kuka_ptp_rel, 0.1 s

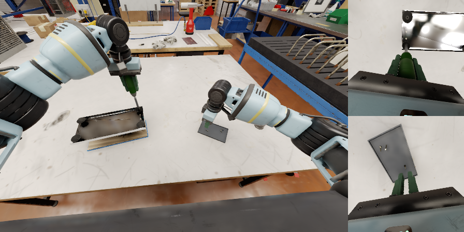R joints 91 37 -70 93 69 -94 0, 537 -206 59, 0 0 -100, -78 62 0, 12. L joints 116 18 -73 62 81 -104 43, 631 145 235, 0 0 -100, 0 100 0, 31. Torso joints 400. Base. Camera 194 -6 540, 65 -5 -76, -8 -100 0

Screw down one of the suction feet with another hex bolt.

R: PTP_REL {A1 0.01, A2 -0.06, A3 -0.02, A4 -0.09, A5 -0.01, A6 0.00, A7 -0.03}
L: GRIP(1.0)
